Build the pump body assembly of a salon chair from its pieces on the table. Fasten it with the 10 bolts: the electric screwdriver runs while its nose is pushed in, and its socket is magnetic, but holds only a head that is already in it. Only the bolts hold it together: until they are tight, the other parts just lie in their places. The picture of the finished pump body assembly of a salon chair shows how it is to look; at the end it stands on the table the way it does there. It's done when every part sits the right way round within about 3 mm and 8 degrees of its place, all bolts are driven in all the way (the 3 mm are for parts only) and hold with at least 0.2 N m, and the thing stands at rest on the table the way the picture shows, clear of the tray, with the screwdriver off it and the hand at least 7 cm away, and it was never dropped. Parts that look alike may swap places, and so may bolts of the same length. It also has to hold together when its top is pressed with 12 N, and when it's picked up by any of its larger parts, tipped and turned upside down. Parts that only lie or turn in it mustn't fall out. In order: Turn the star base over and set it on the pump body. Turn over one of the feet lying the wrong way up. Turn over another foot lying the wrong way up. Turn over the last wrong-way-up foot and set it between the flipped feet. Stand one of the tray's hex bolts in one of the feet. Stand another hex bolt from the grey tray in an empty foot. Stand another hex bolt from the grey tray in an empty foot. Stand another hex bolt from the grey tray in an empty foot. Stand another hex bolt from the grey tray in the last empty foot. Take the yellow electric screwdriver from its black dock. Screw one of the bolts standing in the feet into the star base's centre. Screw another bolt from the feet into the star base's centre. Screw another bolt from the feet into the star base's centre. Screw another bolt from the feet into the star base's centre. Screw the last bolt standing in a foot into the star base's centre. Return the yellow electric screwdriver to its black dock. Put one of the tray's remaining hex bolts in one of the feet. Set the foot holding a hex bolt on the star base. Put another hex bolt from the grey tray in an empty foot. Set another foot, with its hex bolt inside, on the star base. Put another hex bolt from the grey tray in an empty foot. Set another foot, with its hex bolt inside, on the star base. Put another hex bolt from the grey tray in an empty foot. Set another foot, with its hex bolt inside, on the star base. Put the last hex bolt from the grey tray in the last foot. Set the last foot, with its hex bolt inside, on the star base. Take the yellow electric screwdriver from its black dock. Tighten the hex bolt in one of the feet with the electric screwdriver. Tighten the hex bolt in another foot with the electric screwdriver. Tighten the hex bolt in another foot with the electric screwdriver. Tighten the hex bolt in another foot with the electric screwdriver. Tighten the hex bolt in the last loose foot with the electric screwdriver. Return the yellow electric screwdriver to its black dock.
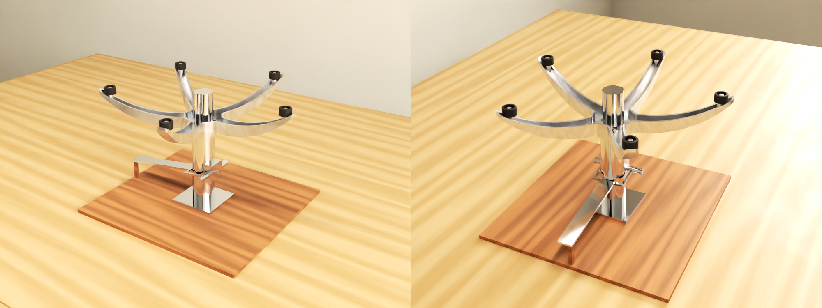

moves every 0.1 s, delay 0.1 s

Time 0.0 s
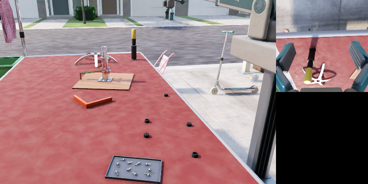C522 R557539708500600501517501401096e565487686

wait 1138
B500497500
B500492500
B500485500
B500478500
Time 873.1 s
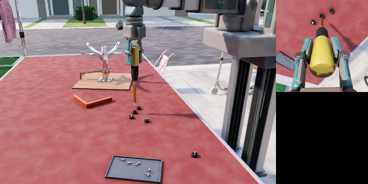C522 R498557482499600501576500566034e518503496

hold
hold
hold
hold
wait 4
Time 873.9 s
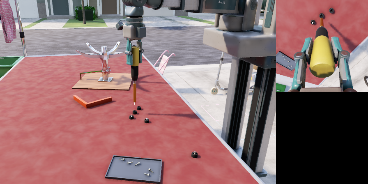C522 R498558482499600501576500566034e518503496

hold
hold
hold
hold
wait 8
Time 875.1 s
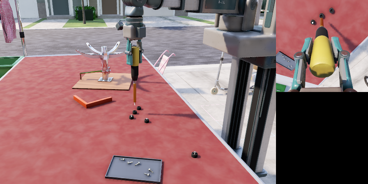C522 R498558482499600501576500566034e518503496

hold
hold
hold
hold
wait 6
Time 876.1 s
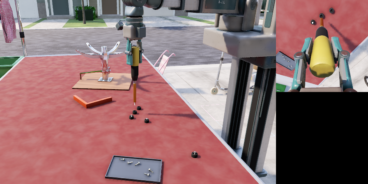C522 R498558482499600501576500566034e518503496

hold
hold
hold
hold
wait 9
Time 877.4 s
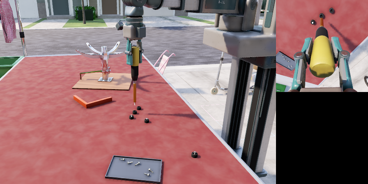C522 R498558482499600501576500566034e518503496

hold
hold
hold
hold
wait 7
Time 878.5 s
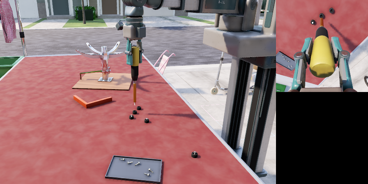C522 R498558482499600501576500566034e518503496

hold
hold
hold
hold
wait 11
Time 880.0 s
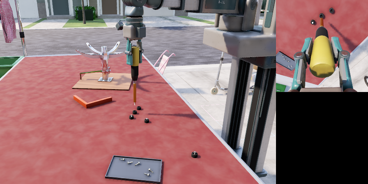C522 R498558482499600501576500566034e518503496

hold
R498494504
R495488509500501499500
R491481520500502499500
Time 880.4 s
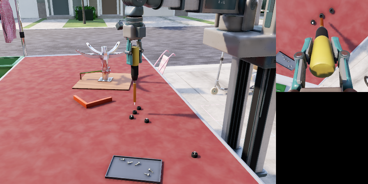C522 R498557482499600501576500566034e518503496

R489479531500504500500
R485478543500506500500
R482477552500508500500
R479478558500510500500
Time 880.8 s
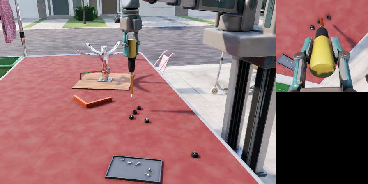C522 R494551492500600501578500562034e515498503

R479478561500512500500
R479478561500513500500
R479477561500514500500
R479477559501515500500
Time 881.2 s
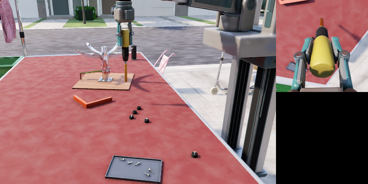C522 R487544511500600500586500552034e509493519

R480477559501516501500
R479477559501516500500
R480476560500516500500
R480476560500516500500
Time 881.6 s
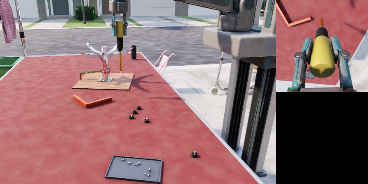C522 R480537530500600500593500536034e504487534

R480477560500517500500
R481477559501517500500
R481478559501516500500
R481478559501515500500
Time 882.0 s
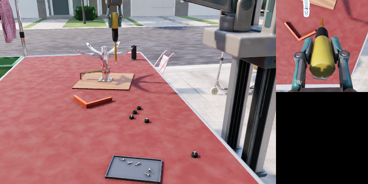C522 R474529549500600500598500518034e497480550

R480479561500515500500
R479479561500514500500
R479479560500513500500
R480479556501511500500
